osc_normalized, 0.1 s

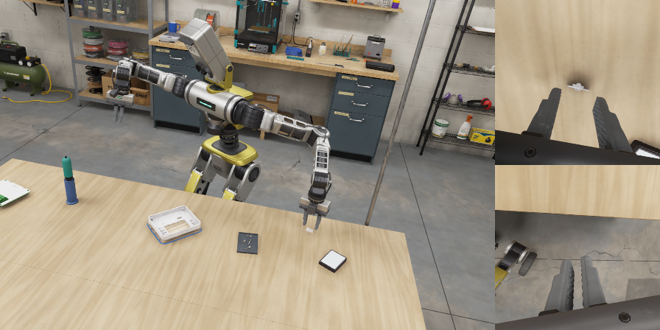R 379 -278 264, 20 0 -98, 71 -69 15, 11. L 96 610 42, 0 0 -100, -24 97 0, 40. Base. Camera 1320 1203 1036, -69 -53 -49, -65 75 9

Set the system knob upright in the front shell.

[0.000, 0.000, 0.000, 0.000, 0.000, 0.000, 0.81, 0.006, 0.002, -0.013, 0.000, 0.000, 0.000, 0.28, 0.000, 0.000, 0.000]
